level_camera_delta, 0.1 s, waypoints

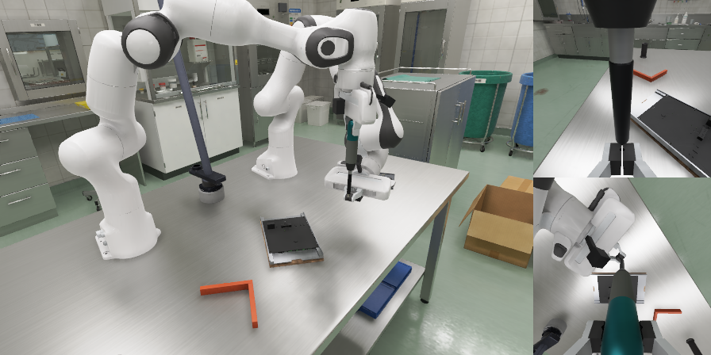R 219 239 836, 0 100 0, 13 1 -99, 31. L 226 454 845, -54 24 -81, -83 0 56, 2. Camera 585, -2 41 91, 100 5 0

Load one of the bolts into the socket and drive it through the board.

R499502499500484500469 L500499500500500500498
